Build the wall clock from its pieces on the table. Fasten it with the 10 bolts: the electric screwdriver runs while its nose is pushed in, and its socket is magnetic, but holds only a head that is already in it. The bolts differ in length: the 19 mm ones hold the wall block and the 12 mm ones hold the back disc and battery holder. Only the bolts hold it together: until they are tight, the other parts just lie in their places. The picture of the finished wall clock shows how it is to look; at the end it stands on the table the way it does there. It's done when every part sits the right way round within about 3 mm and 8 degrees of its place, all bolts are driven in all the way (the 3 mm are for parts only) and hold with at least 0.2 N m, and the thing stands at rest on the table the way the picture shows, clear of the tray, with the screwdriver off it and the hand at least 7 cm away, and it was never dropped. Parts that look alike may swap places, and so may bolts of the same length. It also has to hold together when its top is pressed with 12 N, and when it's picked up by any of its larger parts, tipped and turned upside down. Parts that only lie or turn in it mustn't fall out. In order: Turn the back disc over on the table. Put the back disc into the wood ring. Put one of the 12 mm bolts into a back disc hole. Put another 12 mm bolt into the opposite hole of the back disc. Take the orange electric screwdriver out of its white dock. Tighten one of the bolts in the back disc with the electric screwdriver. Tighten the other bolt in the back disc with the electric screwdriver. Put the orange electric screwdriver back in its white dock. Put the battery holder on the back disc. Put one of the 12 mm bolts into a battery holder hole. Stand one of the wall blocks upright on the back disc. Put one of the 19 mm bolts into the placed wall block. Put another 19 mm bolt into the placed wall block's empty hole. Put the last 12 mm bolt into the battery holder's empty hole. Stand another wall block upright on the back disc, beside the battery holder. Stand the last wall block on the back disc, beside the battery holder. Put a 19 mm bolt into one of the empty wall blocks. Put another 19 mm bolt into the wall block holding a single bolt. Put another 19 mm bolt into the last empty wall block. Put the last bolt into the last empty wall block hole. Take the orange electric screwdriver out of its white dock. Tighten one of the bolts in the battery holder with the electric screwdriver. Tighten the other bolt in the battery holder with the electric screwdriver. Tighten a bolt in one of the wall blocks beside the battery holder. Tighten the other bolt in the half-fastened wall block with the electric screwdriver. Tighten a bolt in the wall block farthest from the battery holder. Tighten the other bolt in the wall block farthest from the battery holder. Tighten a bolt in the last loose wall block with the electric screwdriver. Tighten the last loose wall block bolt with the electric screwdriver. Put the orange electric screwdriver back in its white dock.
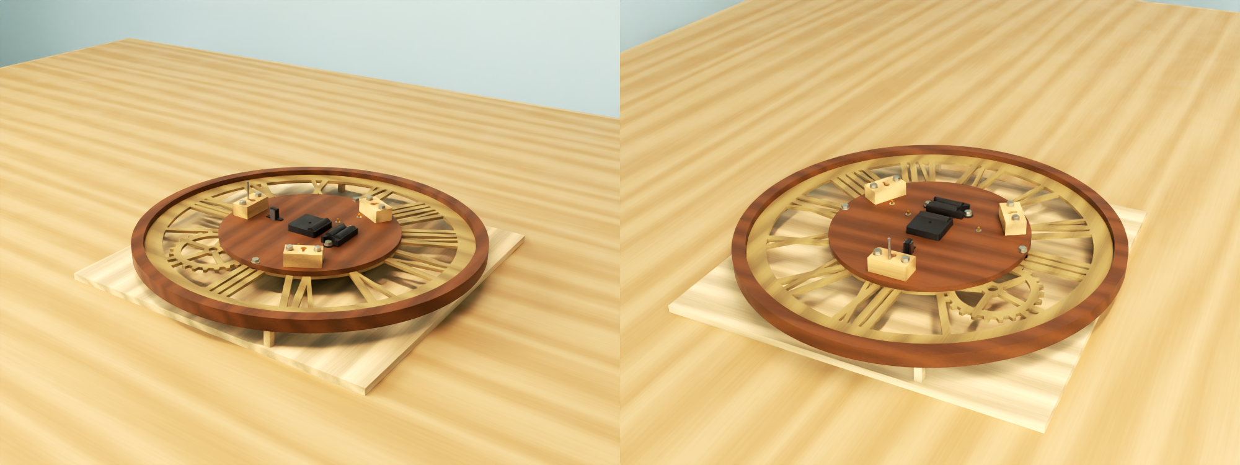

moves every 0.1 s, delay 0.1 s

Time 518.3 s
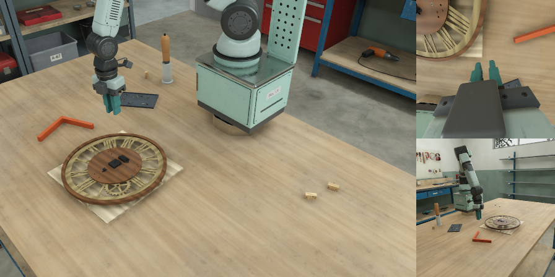C538 R426677513502600497416503554018e456547538

R495501529500549500500e503497510
R495500529500548501500e503497510
R496500530500548501500e504497510
R497500530500548501500e504497510
R498499529500547501500
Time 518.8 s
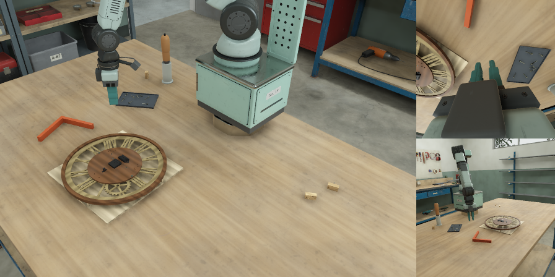C538 R423677529498600497492503600018e457545544

R498499529500546502500e504497509
R498499528499543502500
R499498528499542502500e504497509
R499498528499542503500
R500498526499540503500e504497507
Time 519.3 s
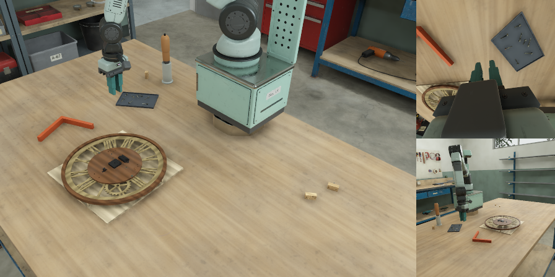C538 R422676545493600500569505572018e459544549

R501498524499536502500
R502498525499535502500
R501498523499533503500e503498506
R501498521499530503500
R502498520499528503500
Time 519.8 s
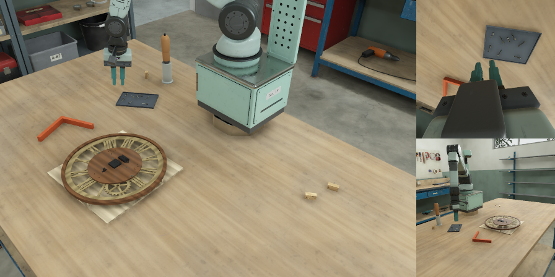C538 R422675559489599504599511513018e461542552

R502498518499526503500e503498505
R502498516499523503500
R502498514499520503500
R502498513499517502500
R502499511499514502500
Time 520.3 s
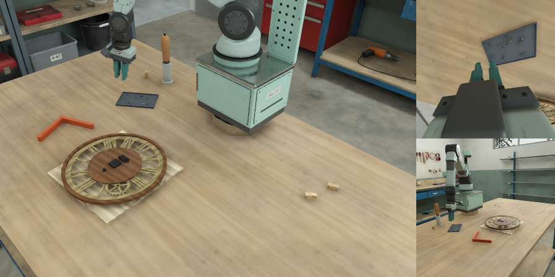C538 R423674568486599507594516469018e462541555

R502499509500512502500
R501499506500509501500
R500500503500506500500e501500504
R501500503500503500500
hold
